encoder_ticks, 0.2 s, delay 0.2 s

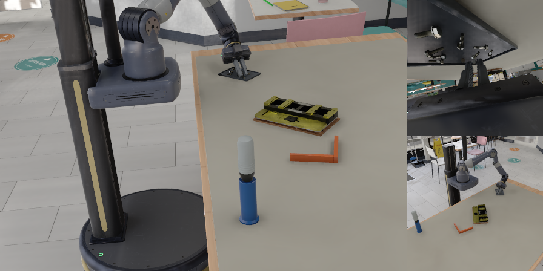R joints -51 72 72 -40 77 -29, 423 230 18, 19 -76 -62, 97 24 0, 11. Torso joints 513. Base. Camera 230 -1797 763, 1 90 -44, 100 -5 -8
1466,2871,2864,1598,2925,1721,11,513,0,0,2048

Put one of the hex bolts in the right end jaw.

1468,2869,2867,1600,2920,1718,2,513,0,0,2048
